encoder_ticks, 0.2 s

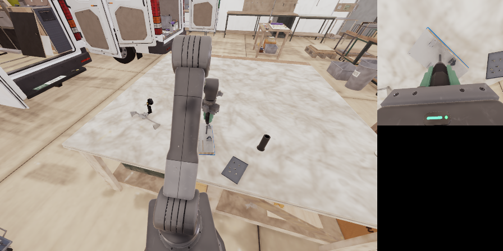R joints 16 45 76 0 59 -144, 573 -220 158, 0 0 -100, -79 -62 0, 32. Torso joints 449. Base. Camera -86 -12 736, 73 -10 -68, -13 -99 0
2236,2560,2908,2048,2723,405,32,449,0,0,2048

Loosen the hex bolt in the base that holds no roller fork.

2235,2561,2908,2047,2725,409,0,448,0,0,2048
